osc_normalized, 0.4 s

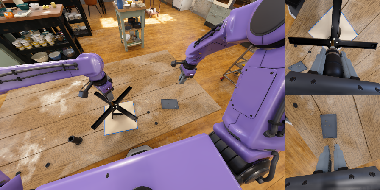R 461 -380 282, 1 0 -100, 98 -17 1, 13. L 440 84 320, 1 0 -100, 82 57 0, 34. Base. Camera 118 -19 750, 54 -15 -83, -27 -96 0

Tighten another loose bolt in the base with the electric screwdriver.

[0.000, 0.000, 0.000, 0.000, 0.000, 0.000, 0.73, -0.005, -0.040, -0.013, 0.000, 0.000, 0.000, 0.47, 0.000, 0.000, 0.000]
